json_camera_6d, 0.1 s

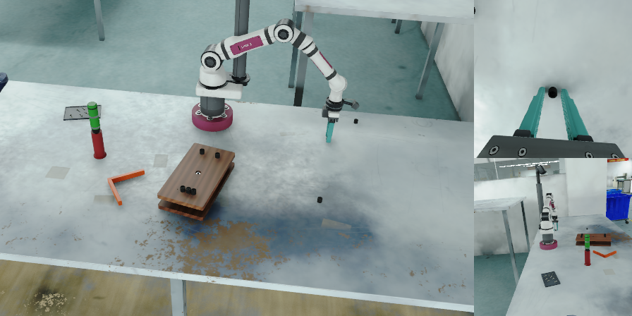R 367 -86 2042, -4 79 62, -8 61 -79, 30. Camera 1191, 4 -79 -62
{"arm": {"position": [0.367, -0.086, 2.042], "rotation": [0.996, 0.081, -0.043, -0.084, 0.613, -0.786], "gripper": 0.030}}

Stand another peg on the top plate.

{"arm": {"position": [0.367, -0.085, 2.043], "rotation": [0.996, 0.078, -0.040, -0.080, 0.613, -0.786], "gripper": 0.030}}
